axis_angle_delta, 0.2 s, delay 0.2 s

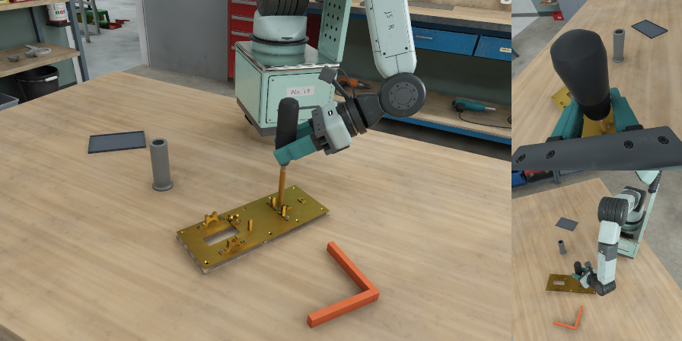R 148 392 168, 79 -32 -53, -37 -93 2, 41. Camera 400 960 506, -28 -80 -53, -95 31 4

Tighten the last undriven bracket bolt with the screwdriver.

position: 0.0 0.1 -0.7; rotation: -0.25 -0.92 0.28 0.1; gripper: 0.1
